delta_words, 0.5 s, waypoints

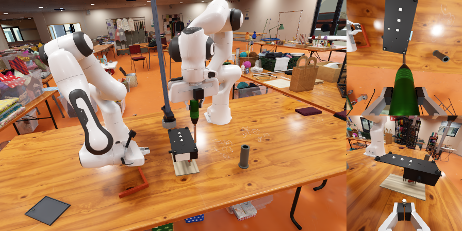R -166 531 750, 91 17 37, 39 -12 -91, 2. L 62 304 714, 0 100 0, 95 0 33, 35. Camera 651, -3 43 90, 100 7 0

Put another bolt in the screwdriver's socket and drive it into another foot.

R right 7 away 3 tipaway 8 cw 4 tipleft 1 close 2 L up 1 tipaway 0 close 10
